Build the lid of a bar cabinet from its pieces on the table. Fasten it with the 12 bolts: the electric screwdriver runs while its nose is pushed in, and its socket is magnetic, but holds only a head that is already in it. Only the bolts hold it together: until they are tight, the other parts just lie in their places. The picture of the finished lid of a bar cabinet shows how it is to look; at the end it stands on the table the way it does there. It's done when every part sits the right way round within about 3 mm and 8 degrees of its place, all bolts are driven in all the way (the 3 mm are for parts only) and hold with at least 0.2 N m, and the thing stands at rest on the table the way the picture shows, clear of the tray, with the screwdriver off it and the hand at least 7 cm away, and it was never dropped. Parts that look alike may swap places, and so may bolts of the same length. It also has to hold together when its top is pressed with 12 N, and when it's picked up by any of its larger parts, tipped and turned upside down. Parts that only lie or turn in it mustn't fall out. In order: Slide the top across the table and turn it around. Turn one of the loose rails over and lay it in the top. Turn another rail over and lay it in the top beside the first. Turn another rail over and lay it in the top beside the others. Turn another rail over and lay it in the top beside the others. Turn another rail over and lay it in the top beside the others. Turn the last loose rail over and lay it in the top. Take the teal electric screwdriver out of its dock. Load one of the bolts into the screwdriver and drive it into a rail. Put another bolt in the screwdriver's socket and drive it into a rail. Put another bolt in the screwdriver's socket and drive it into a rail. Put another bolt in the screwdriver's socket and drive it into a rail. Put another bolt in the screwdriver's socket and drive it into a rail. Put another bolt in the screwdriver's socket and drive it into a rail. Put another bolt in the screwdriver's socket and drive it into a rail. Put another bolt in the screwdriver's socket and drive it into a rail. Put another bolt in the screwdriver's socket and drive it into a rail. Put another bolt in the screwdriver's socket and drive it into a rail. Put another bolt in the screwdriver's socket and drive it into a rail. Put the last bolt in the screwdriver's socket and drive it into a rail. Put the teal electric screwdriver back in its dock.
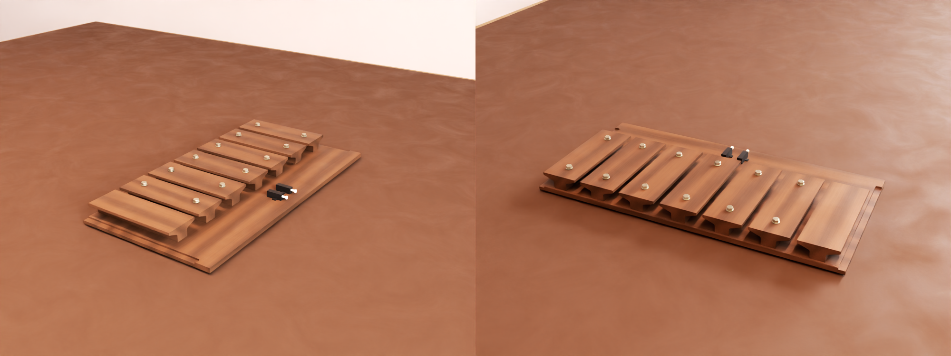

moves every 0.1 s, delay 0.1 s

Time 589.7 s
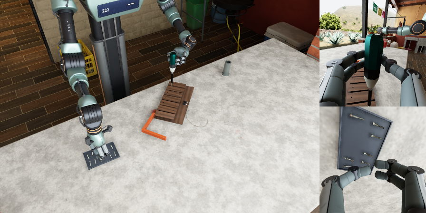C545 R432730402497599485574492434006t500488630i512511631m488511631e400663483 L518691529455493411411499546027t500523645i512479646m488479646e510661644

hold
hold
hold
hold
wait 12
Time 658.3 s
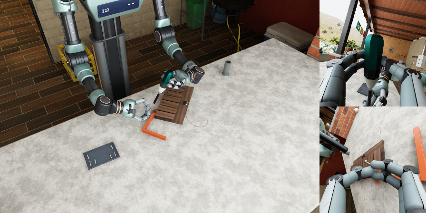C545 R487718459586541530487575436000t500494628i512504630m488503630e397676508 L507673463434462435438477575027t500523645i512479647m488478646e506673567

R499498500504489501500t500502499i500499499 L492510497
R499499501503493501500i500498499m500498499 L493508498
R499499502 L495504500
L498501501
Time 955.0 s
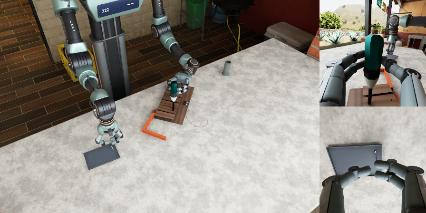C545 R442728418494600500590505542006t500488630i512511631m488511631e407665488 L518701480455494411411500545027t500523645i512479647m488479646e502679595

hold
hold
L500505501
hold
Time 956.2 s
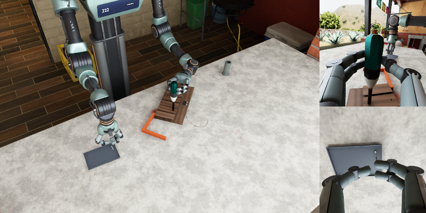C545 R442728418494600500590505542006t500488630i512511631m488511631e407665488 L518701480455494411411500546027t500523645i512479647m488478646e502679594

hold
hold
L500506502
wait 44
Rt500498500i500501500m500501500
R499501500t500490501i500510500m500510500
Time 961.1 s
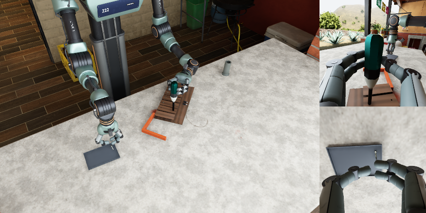C545 R442728418494600500590505542006t500488630i512511631m488511631e407665488 L518701480454494411411500546027t500523645i512479647m488478646e502679594

R496503500t500494501i500506500m500506500
R492506500500500499500t500492500i500508500m500508500
R487510499499499498500t500488500i500513500m500513500
R486514498t500483504i500520507m500520507
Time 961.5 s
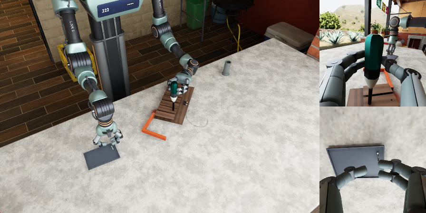C545 R439731418496600499590504543025t500478630i512520631m488520631e404666489 L518701480454494411411500546027t500523645i512479647m488478646e502679594

R489517500t500482509i500519509m500519509
R493514500
R498509500
R500505500
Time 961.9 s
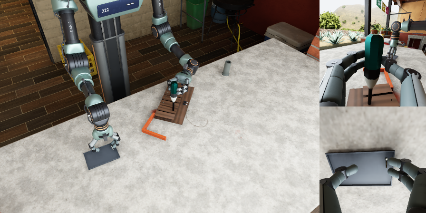C545 R436737418496600499590504543061t500461639i512539640m488539640e403667489 L518701480454494411411500546027t500523645i512479647m488478646e502679594

R500504501
R498503501500503500500
R497502501500507500500
R495501501500511500500
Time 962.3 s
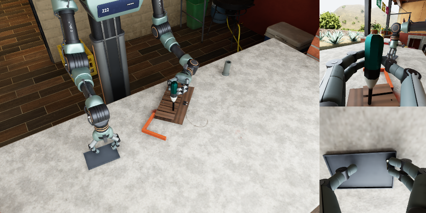C545 R436738418496600499592504539062t500460639i512539640m488539640e403666489 L518701480454494411411500546027t500523645i512479647m488478646e502679594

R494500502500513500500
R493499503500514500500
R493499503499514500500
R494497503500511500500
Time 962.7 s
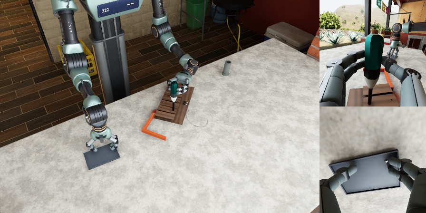C545 R433738418496600500597504523062t500460639i512539640m488539640e401667489 L518701480454494411411500546027t500523645i512479647m488478646e502679594

R497493503500507500500t500500499i500498498m500498498
R499493502500504500500t500504493i500495493m500495493
R500494501t500505492i500493491m500493491
R500494500500503500500t500511492i500489493m500488493
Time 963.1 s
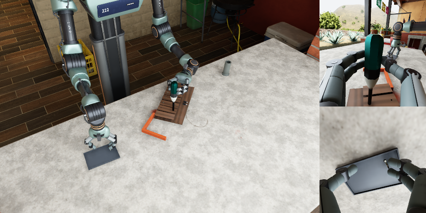C545 R432736419496600499599504514056t500463636i512535636m488535636e399668490 L518701480454494411411500546027t500523645i512479647m488478646e502679594

R501493500500506500500i500489496m500489496
R504490499498513499500t500507498i500490499m500489499
R507489499497522498500i500488500m500488500
R510490499497528497500t500503500i500488500m500488500
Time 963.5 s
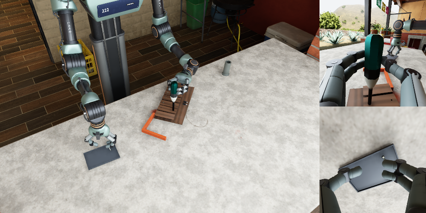C545 R434733419498600498600502495032t500473629i512522631m488522631e399668491 L518701480454494411411500546027t500523645i512479647m488478646e502679594

R513492498497530496500t500504500i500489500m500489500
R513495498497525497500t500512500i500494499m500494499
R511497498498519498500t500512500i500496500m500497500
R509498498499513498500t500511500i500498500
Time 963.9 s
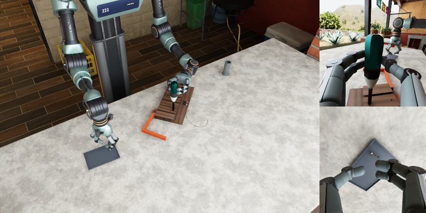C545 R438730418500600495593498463016t500480630i512513631m488512631e400668491 L518701480454494411411500546027t500523645i512479647m488478646e502679594

R505498498499507499500t500499499i500496499m500497499
R502499499t500503496i500493497m500493497
R501499500t500507494i500491495m500490495
Rt500508495m500493496
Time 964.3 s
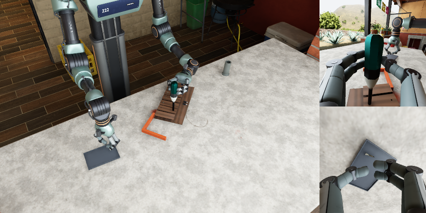C545 R440730417501600493589496454002t500487627i512506628m488506628e402668491 L518701480454494411411500546027t500523645i512479647m488478646e502679594

Rt500498503i500505502m500505502
Rt500497505
hold
hold
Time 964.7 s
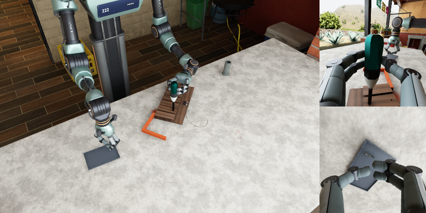C545 R440730417501600494589496455005t500487629i512509629m488509630e402668491 L518701480454494411411500546027t500523645i512479647m488478646e502679594

hold
hold
hold
hold
hold
hold
Li500523491
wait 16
R499501500 L500504502
R499503500500498500500 L500501502
R499508501499495499500 L499499504499500499500
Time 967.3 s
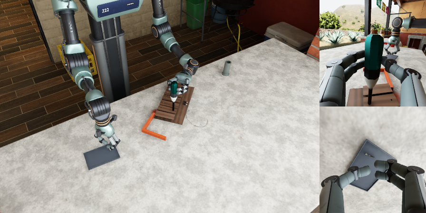C545 R440731417501600494590496456007t500487630i512511630m488511630e402668491 L518701480454494411411500546027t500523645i512479647m488478646e502679594

R500514502498491499500 L499500507496500499500
R500518502498490499500 L497501513492500497500
R501518502 L495503518488500496500
R500516502499497500500 L493506521485500495500
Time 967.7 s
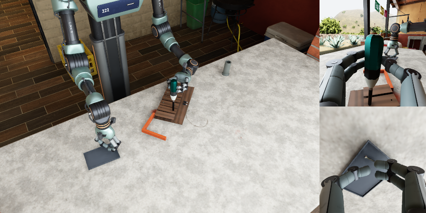C545 R440737417503600492594494465007t500487630i512511630m488511630e401669492 L517700483454488412411506545027t500523645i512479647m488478646e502679596

R500511501 L491508522482500494500
R499505501 L491509522482500494500
L494509520483500494500
L496506515488500495500
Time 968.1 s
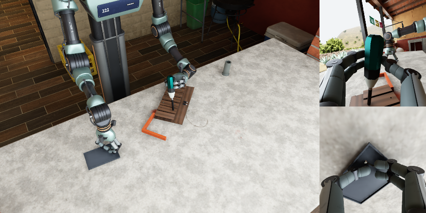C545 R440741417503600491594494467007t500487630i512511630m488511630e402668492 L514702492453471417412524542027t500523645i512479647m488478646e501679596

L497502509493500497500
L498497505497500499500
L499492503
L499489502
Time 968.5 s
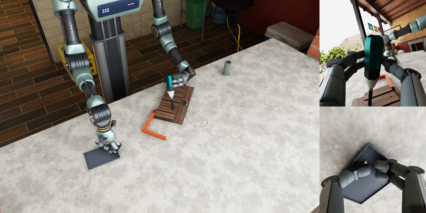C545 R440741417503600491594495467007t500487630i512511630m488511630e402669492 L513703495452465420413530539027t500523645i512479647m488479646e502679595

L499487502
L499489502
L500494502499500500500
L500498501
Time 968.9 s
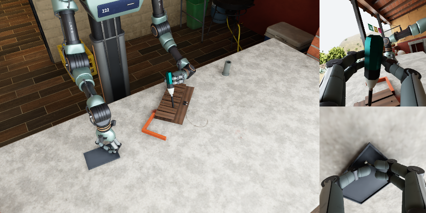C545 R440741417503600491594494467007t500487630i512511630m488511630e402669492 L513699496452465420413530539027t500523645i512479647m488479646e501679598

hold
hold
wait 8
R500500501
hold
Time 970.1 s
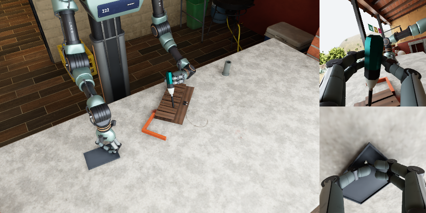C545 R440741417503600491594495467007t500487630i512511630m488511630e402669492 L513699496452464420413530539027t500523645i512479647m488479646e501679598

R500500501
R499501501
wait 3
Rt500505500i500496500m500496500
hold
Rt500505500i500496500m500495500
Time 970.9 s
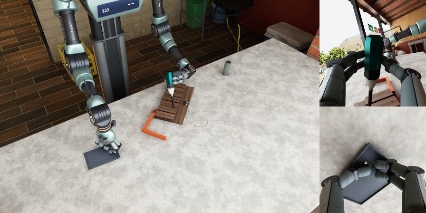C545 R440741417503600491594494467003t500490629i512509630m488510630e402669492 L513699496452464420413530539027t500523645i512479647m488479646e501679598

Rt500504500i500496500m500495500
Rt500499500i500500501m500499500
Rt500502499i500498500m500498499
Rt500504498i500497499m500497498
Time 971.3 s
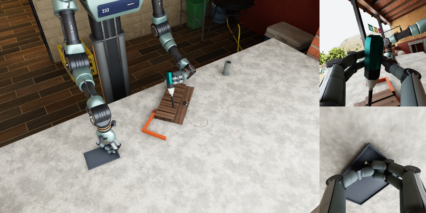C545 R440741417503600491594494467000t500493629i512506630m488506630e402669492 L513699496452464420413530539027t500523645i512479647m488479646e501679598

hold
R500500501t500503499
Rt500501499i500499500m500499500
hold
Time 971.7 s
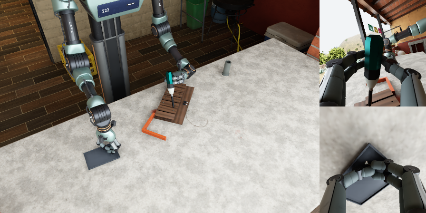C545 R440741417503600491594495467000t500495628i512505629m488504630e402668492 L513699496452464420413530539027t500523645i512479647m488479646e501679598

hold
hold
hold
Ri500499500
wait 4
R499500501
R499498501
R499494501 L500497501
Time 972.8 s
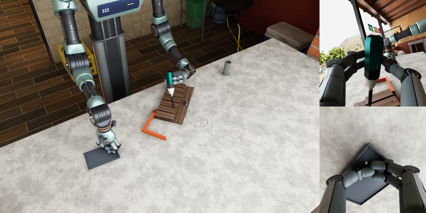C545 R440742417503600491594494467000t500495628i512505629m488505630e402669492 L513699496452464420413530539027t500523645i512479647m488479646e501679598

R502486503500502498500 L499494500
R505477507501506496500 L499490499
R511473514504513491500 L499488497500501501500
R519474521507523485500 L499487495501502502500
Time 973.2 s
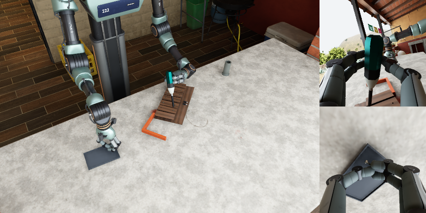C545 R441737418505600492593492463000t500495628i512505630m488505630e401670493 L513697495452464420413530539027t500523645i512479647m488479646e501679599

R524479526511530480500 L499485491502504504500
R525484527514532479500 L500483488502505505500
R524488525516532479500 L500481485503506507500
R523490523519532480500 L499479483504507508500
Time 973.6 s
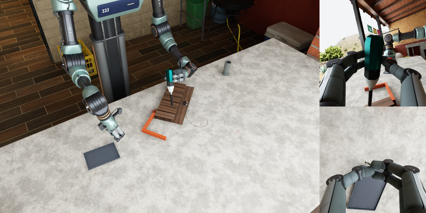C545 R452727429531595500564479426000t500495628i512505630m488505630e393673499 L513691491449464422414524545027t500523645i512479647m488479646e501679595

R522492523522532481500 L498478482504508509500
R521492522524530481500 L499477481505509510500
R520491521526528482500 L500478481506510510500
R520489522528527483500 L500477481506511511500
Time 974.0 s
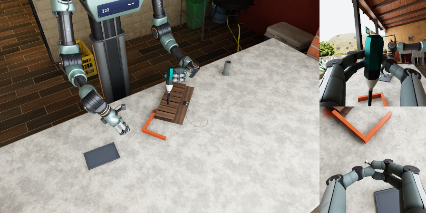C545 R462724438558581508520496402000t500495628i512505630m488505630e388674503 L513682483445462426418509556027t500523645i512479647m488479646e503678588

R520489523530525484500 L498478482506511510500
R522489525532524484500 L498477481506510510500
R525490526533521485500 L498478481506509509500
R529490529534519486500t500502499 L497479480506509508500
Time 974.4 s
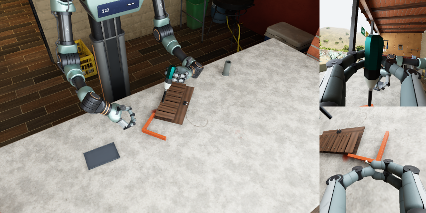C545 R470720447576564514491531405000t500495628i512505630m488505630e386676507 L512675476440460430426494567027t500523645i512479647m488478646e505677581

R530492527530514489500i500498499m500498499 L497482481505508507500
R528496523523510492500t500503499 L497485481504506505500
R523499516514505495500t500503498i500497499m500497498 L495492484503504504500
R515501509 L493500488
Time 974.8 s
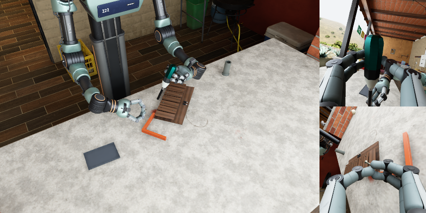C545 R484717458589542519481571433000t500495628i512504630m488504630e392678514 L511667466436459435436481575027t500523645i512479647m488478646e507674570

R508501504t500503498 L492505493501501501500
L494505497
L496505500
L497504501
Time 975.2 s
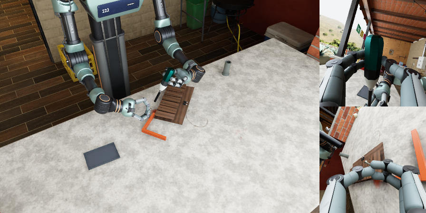C545 R487717459589540520482573434000t500495628i512504630m488504629e394678514 L508670463436459435438479575027t500523645i512479647m488478646e506673567

L498502501
hold
hold
hold
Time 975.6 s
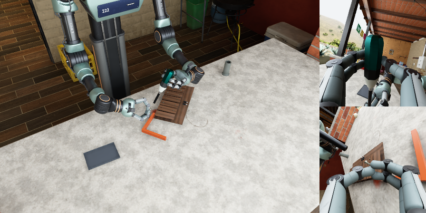C545 R487717459589540520482573434000t500495628i512504630m488504629e394678514 L508671463436459435438479575027t500523645i512479647m488478646e506673567

R500499501
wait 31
R499499501501499500500 L499500501
R499499501502497500500 L497503501
R499500500503492501500 L495506501
R500499500505487501500 L493510501
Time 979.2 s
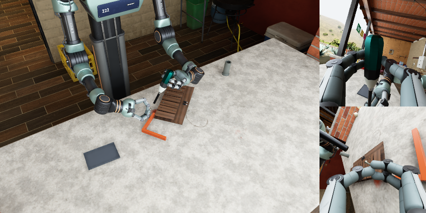C545 R487717459589540522483574435000t500495628i512504630m488504629e394678513 L508672463436459435438479575027t500523645i512479647m488478646e506673567

R500499500506486501500 L493510500
R499499500504490501500 L495508500
R499498501502493501500 L496503501
hold
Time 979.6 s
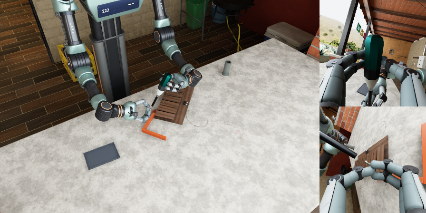C545 R487718459583539540493578438000t500495628i512504630m488504629e400674503 L505677463436459435438478575027t500523645i512479647m488478646e505672566

hold
hold
hold
L500499500
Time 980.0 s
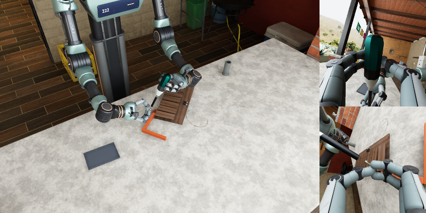C545 R487717460582539542494579438000t500495628i512504630m488504629e401674502 L505677463436459435438479575027t500523645i512479647m488478646e505673566

hold
hold
hold
hold
hold
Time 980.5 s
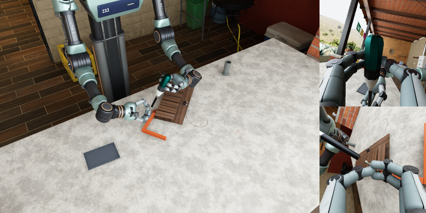C545 R487717460582539542494579439000t500495628i512504630m488504629e401674502 L505677463436459435438479575027t500523645i512479647m488478646e505672566

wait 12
R500498501
R500496501
R501493501
R501493501
R501493501
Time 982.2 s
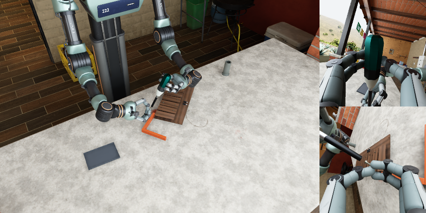C545 R487716460582539542494579438000t500495628i512504630m488504629e401674502 L505677463436459435438479575027t500523645i512479647m488478646e505672566

hold
R501497501
hold
R500497501
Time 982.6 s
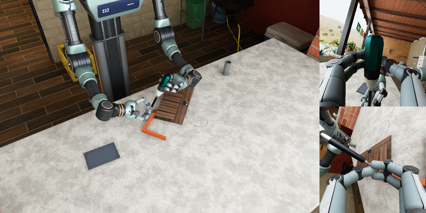C545 R488715460582539542494579438000t500495628i512504630m488504629e401674502 L505677463436459435438479575027t500523645i512479647m488478646e505672566

hold
hold
R500498501
R500497501
hold
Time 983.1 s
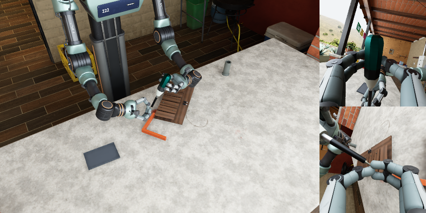C545 R488714460582539542494579439000t500495628i512504630m488504629e401674502 L505677463436459435438479575027t500523645i512479647m488478646e505672566

R500498501
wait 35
R500499501
Rt500501499i500500499m500500499
Rt500496500i500504500m500504500
Rt500493501i500507501m500507501
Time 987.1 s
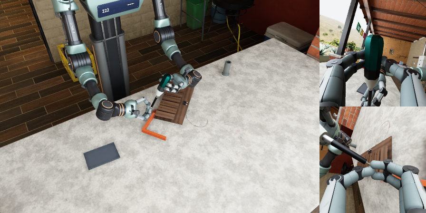C545 R488714459582539542494579439000t500495628i512504630m488504629e401674502 L505677463436459435438479575027t500523645i512479647m488478646e505672566

Rt500492501i500507501
Rt500495501
hold
hold
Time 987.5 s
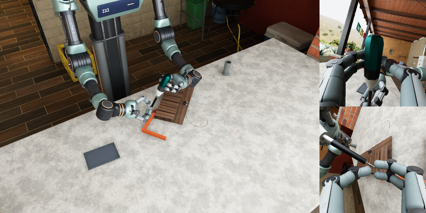C545 R488714459582539542494579439006t500488629i512511630m488511630e401674502 L505677463436459435438479575027t500523645i512479647m488478646e505672566

hold
R496497500 L501495502
R492495497 L502492503
R486491493499502501500i500499500 L504491511500499498500
R481487488496504502500 L504495520501498495500
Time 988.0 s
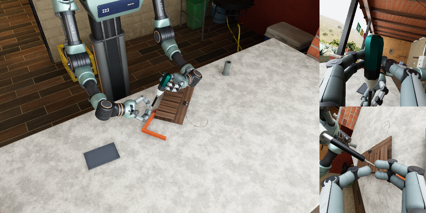C545 R486713458582539542494579438007t500488629i512511630m488511630e398674502 L506675464436459435438479575027t500523645i512479647m488478646e505673568

R475480484491507504500 L502505531503497488500
R471476481487510506500 L499514537505495482500
R470472478483514508500 L497522539505494479500
R471471478481516510500 L496524535504495480500
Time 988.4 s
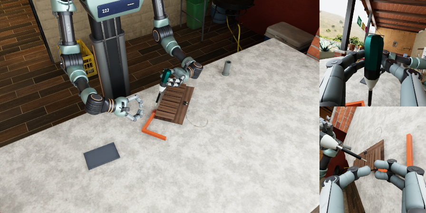C545 R477707452583548529483571431006t500487629i512511630m488511630e389675504 L507678474433473430431486571027t500523645i512479647m488478646e503677580

R471469478479517511500 L496523527503497485500
R470468477478518512500 L498521519503499490500
R472469478479517512500 L499515509501500495500
R472469477479517513500 L499510504
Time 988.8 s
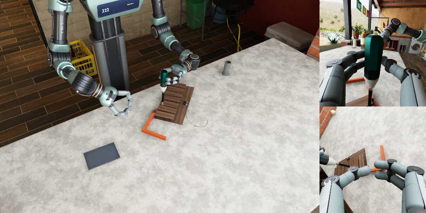C545 R463693440575566488452540421006t500487629i512511630m488511630e370673507 L505690486433493426426499567027t500523645i512479647m488479646e501679594

R473471476481516513500 L499503501
R473473476483515512500
R475477479487511509500
R479481483490508507500
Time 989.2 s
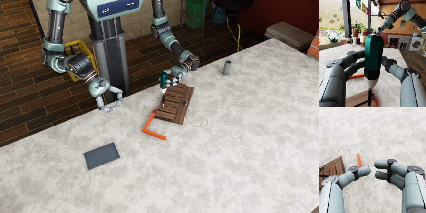C545 R451682429557570456432510428006t500487629i512511630m488511630e365671506 L505692486433493426426500567027t500523645i512479647m488479646e501679594

R485487488494505504500
R491491493497503502500
R496495497499501501500
hold
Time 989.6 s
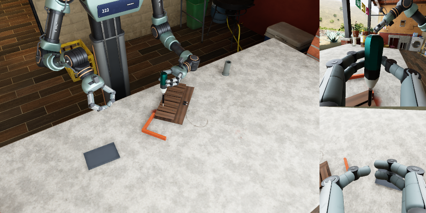C545 R446677424550569448427501432006t500487629i512511630m488511630e363669503 L505692486433493426426500567027t500523645i512479647m488479646e501679594

hold
hold
R499499502
hold
L500499501
